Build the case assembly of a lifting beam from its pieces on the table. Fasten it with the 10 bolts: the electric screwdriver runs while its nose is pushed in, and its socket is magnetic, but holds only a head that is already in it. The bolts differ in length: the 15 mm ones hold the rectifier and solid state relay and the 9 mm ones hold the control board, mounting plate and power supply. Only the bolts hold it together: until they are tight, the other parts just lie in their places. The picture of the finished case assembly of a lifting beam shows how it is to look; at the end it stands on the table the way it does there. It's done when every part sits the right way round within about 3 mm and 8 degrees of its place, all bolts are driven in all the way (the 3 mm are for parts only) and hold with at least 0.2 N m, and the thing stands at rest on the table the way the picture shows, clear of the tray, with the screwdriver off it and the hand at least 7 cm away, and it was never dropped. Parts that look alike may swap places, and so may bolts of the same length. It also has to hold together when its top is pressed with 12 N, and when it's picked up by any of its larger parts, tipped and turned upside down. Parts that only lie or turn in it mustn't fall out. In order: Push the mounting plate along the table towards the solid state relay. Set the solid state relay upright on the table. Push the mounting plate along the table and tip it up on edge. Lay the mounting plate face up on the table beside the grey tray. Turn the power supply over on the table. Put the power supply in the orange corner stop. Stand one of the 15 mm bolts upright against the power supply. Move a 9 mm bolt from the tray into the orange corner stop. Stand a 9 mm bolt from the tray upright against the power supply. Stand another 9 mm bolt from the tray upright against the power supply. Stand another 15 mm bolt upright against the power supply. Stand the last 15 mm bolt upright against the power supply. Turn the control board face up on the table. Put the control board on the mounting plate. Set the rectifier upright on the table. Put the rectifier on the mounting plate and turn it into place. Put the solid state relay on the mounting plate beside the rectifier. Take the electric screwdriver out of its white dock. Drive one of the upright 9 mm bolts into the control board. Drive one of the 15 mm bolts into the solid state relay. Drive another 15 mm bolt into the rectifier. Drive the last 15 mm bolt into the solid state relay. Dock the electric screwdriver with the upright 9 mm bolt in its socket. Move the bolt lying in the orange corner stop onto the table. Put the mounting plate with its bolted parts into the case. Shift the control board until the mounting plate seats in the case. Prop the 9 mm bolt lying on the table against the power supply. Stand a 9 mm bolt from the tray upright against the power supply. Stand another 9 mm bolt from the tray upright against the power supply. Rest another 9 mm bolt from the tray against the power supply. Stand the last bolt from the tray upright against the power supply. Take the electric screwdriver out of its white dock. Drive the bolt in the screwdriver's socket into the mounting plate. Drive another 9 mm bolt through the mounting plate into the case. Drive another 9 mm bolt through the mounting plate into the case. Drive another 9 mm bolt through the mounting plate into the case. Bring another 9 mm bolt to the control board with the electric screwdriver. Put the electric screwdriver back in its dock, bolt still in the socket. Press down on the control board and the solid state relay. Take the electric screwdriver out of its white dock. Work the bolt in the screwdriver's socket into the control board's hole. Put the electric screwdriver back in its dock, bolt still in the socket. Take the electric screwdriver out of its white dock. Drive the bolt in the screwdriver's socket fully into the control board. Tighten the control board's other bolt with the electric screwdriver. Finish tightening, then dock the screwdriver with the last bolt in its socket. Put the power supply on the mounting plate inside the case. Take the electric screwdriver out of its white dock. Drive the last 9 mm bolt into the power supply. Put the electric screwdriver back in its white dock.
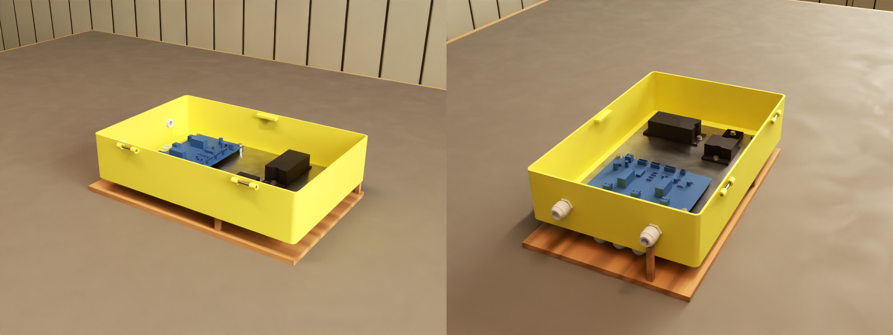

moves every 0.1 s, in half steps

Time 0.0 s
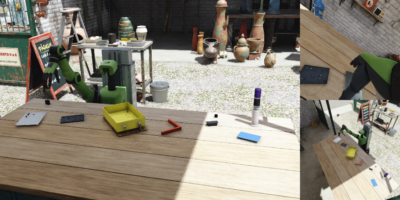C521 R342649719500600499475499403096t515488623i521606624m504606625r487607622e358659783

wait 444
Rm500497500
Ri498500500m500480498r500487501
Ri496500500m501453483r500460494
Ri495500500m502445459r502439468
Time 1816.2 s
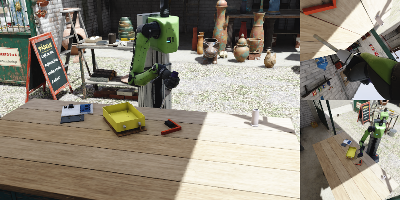C521 R523629645485479403585547476000t536563603i520535571m505534571r491530566e472655750

R471498500
R487498502
R498498501
hold
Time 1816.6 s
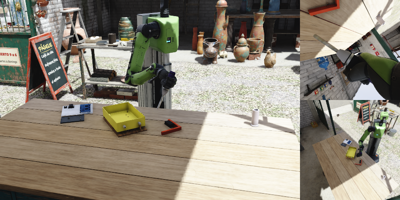C521 R520628645484479404585547476000t536563603i520535571m505534571r491530566e467653749

Ri501510487
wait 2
R501498502
hold
Rt498503499
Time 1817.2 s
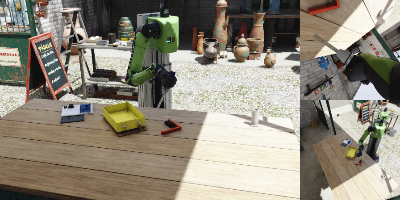C521 R519628644484479404585547475000t536563603i519535571m505534571r491530566e467653749

R502500504502500499500t497503499
R503500507505500496500
R506500513508502489500t498502499
R508502523511502481500t499502499
R509508529513502476500i502510488
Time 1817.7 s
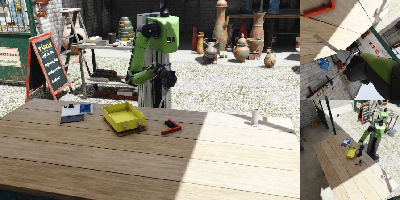C521 R520628646481484403588541476000t536563603i519535571m505534571r491530566e468653749

R512520534516500473500r498513487
R512530539518500472500
R511546541519500471500
R512558543519498471500m501510484
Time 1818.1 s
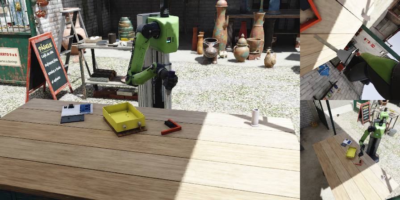C521 R522635653479499402595526480000t536563603i519535571m505534571r491530566e467656755

R511568537515496475500
R507568530512496483500
R505564520508496489500
R504554514506496493500
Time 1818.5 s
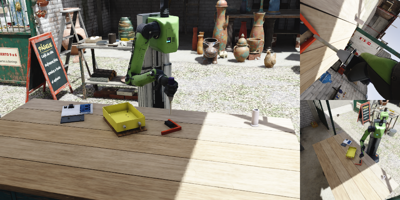C521 R524649658482510402598514484000t536563603i519535571m506534571r491530566e466658764

R502544510
R500532509m500510484r499513487
R499524507502498499500i502510487
R501518506
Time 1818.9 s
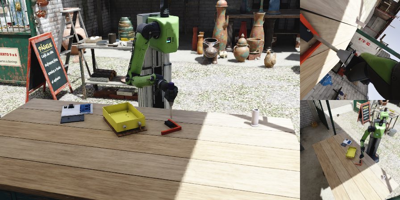C521 R524656659484511402598513485000t536563603i519535571m506534571r491530566e466659767

R500512504
R500504504
hold
hold
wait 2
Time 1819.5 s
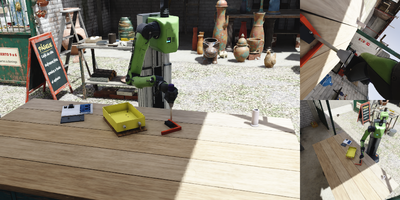C521 R524658659484511402598513486000t536563603i520535571m505534571r491530566e466659767

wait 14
Rr499514488
hold
hold
hold
hold
hold
hold
hold
Rr498513487
hold
hold
hold
hold
hold
hold
Rr499513486
hold
hold
hold
hold
hold
Ri503509487r499513487
hold
hold
hold
hold
Ri502510487
hold
hold
hold
hold
Ri501510487
hold
Rr498513487
hold
R500500504
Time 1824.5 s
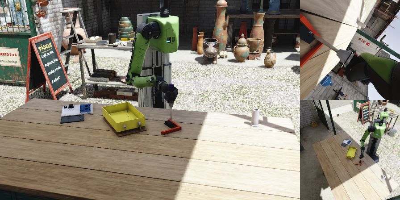C521 R524658659484511402598513486000t536563603i519535571m505534571r491530566e466659767

R497502508
R496504511502498499500
hold
hold
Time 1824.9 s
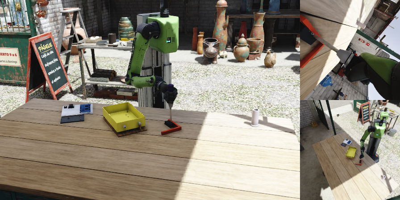C521 R524659660485511402598513486000t536563603i519535571m505534571r491530566e465659768

R500502504502500499500
R500506504
R500508504r499513487
R500506504
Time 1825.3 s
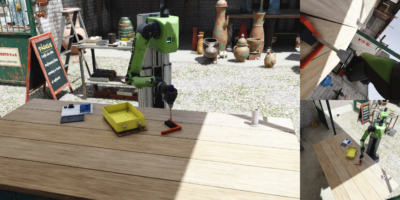C521 R524660660485511402598512486000t536563603i519535571m505534571r491530566e465659769

hold
hold
hold
Ri502510488
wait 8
R501500502
hold
hold
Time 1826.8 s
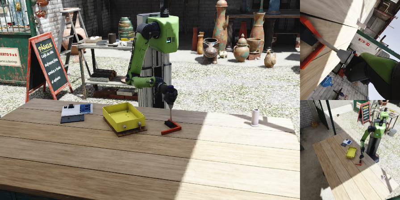C521 R524660660485511402598512486000t536563603i520535571m505534571r491530566e466659769

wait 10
R500500504
R500502504
R499504503
hold
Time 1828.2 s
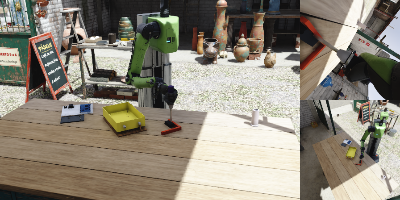C521 R524661660485511402598512486000t536563603i520535571m505534571r491530566e466659769

R500502500
R499502498i502509487
hold
R501504497
R501506497
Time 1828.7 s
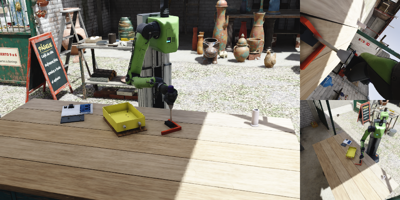C521 R524661660485512402598512486000t536563603i520535571m505534571r491530566e466659769

R500506496
R500506496
R500506496
hold
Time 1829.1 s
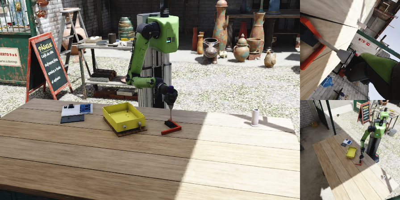C521 R524661660484512402598512486000t536563603i520535571m505534571r491530566e466660769

R500506496
R501506497
R502504499
R501500502
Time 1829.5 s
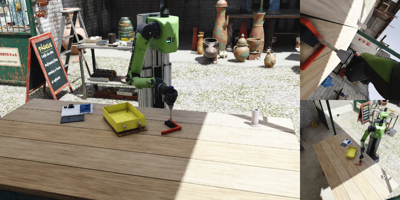C521 R524662660485512402598512486000t536563603i520535571m505534571r491530566e466660769

R501498502
R501496502r499514488
R503494501
R501488502i502510488
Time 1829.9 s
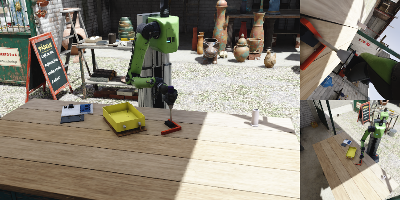C521 R524661660485512402598513486000t536563603i520535571m505534571r491530566e466660769

R501482502
R499478503
R499476503
R499478503
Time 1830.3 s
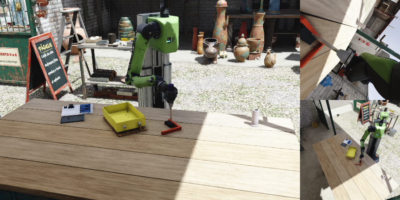C521 R524658660484511402598512486000t536563603i520535571m505534571r491530566e465659768

Rr498513487
hold
hold
R499498503502500499500
hold
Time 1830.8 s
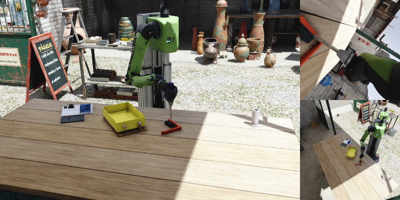C521 R524656660484511402598512486000t536563603i520535571m505534571r491530566e465659767

hold
hold
hold
hold
hold
hold
hold
Rr499513486
Ri501510487
hold
hold
hold
Rr499513487
hold
hold
hold
hold
hold
hold
Ri502510487
hold
hold
hold
hold
hold
hold
hold
hold
hold
Rr498513487
hold
hold
hold
hold
hold
hold
hold
hold
hold
hold
Rr499513487
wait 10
Ri502510488
Rr499514488
hold
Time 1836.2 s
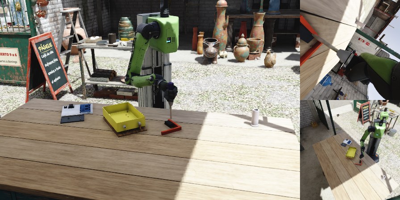C521 R524656660484511402598512486000t536563603i520535571m505534571r491530566e465659767

hold
Rr499513487
hold
hold
hold
hold
hold
Rr498513487
hold
hold
hold
hold
hold
hold
hold
Ri502509487
hold
hold
hold
hold
hold
hold
hold
Rr499513486
hold
hold
hold
Rr499513487
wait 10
Ri501510488
hold
hold
R500498504
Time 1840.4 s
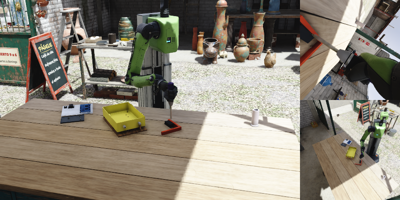C521 R524656660484511402598512486000t536563603i519535571m505534571r491530566e465659767

R500490504r498513487
R500480504
R500466500503502501500
R497456493503504501500
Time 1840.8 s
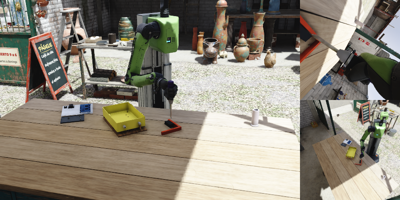C521 R524652660483512402598513485000t536563603i519535571m505534571r491530566e465658766

R492444477503506501500t498504498i502510488
R484440461501510502500
R475440443502514504500t498503498
R468448429502516504500t498502499
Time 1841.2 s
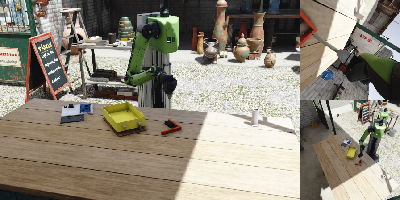C521 R520641652476511403597514478000t536563603i519535571m505534571r491530566e465655755

R462456420502518504500
R458464416501518502500
R452468417501518502500
R448474418502518499500
